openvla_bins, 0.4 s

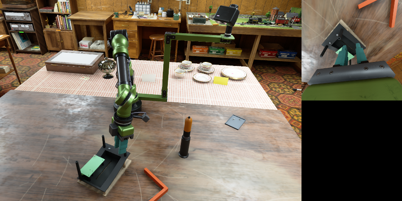R -119 184 824, -14 87 47, 52 47 -71, 28. Camera 1515, 2 -84 -55

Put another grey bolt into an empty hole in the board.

196 125 114 131 136 128 75
